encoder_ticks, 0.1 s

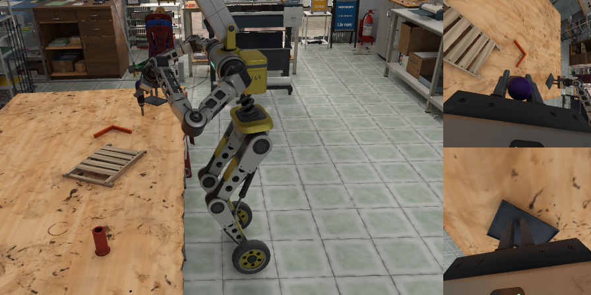R joints 59 82 -80 84 -92 69 99, 374 -523 789, 0 0 -100, 99 -12 0, 14. L joints 62 41 -40 122 72 -83 59, 458 81 1059, 46 -55 -69, -26 -83 49, 32. Torso joints 374. Base. Camera 433 1784 1664, -17 -87 -47, -98 20 -2
2723,2981,1137,3006,1000,2836,3174,14,2756,2513,1598,3431,2868,1105,2719,32,374,0,0,2048

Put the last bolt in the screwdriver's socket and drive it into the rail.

2711,2975,1132,2999,999,2818,3118,14,2756,2514,1600,3432,2869,1106,2720,0,375,0,0,2048
